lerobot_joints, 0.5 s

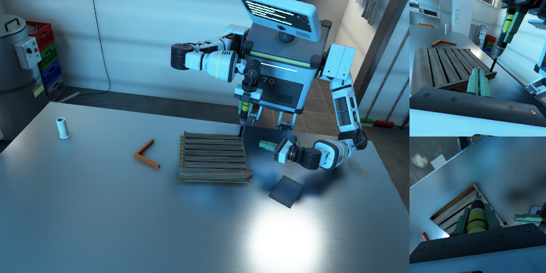R joints 125 29 -88 128 97 -91 98, 356 -81 183, 0 0 -100, 0 100 0, 32. L joints 60 31 -40 96 119 -67 105, 452 38 113, -20 -97 -15, -98 20 0, 2. Torso joints 382. Base. Camera 1493 109 937, -74 -24 -63, -36 93 7
{"right_j1.pos": 124.7, "right_j2.pos": 29.2, "right_j3.pos": -88.1, "right_j4.pos": 127.5, "right_j5.pos": 97.1, "right_j6.pos": -90.8, "right_j7.pos": 98.2, "right_grip.pos": 29, "left_j1.pos": 59.6, "left_j2.pos": 31.2, "left_j3.pos": -39.9, "left_j4.pos": 95.8, "left_j5.pos": 118.8, "left_j6.pos": -66.9, "left_j7.pos": 105.4, "left_grip.pos": 2, "t1.pos": 381.6, "forward.pos": 0.0, "left.pos": 0.0, "turn_left.pos": 0.0}

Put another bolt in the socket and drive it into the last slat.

{"right_j1.pos": 129.1, "right_j2.pos": 28.4, "right_j3.pos": -82.8, "right_j4.pos": 124.6, "right_j5.pos": 104.5, "right_j6.pos": -94.9, "right_j7.pos": 95.1, "right_grip.pos": 13, "left_j1.pos": 59.6, "left_j2.pos": 31.1, "left_j3.pos": -39.9, "left_j4.pos": 95.7, "left_j5.pos": 118.8, "left_j6.pos": -66.9, "left_j7.pos": 105.4, "left_grip.pos": 3, "t1.pos": 381.7, "forward.pos": 0.1, "left.pos": -0.2, "turn_left.pos": 0.0}
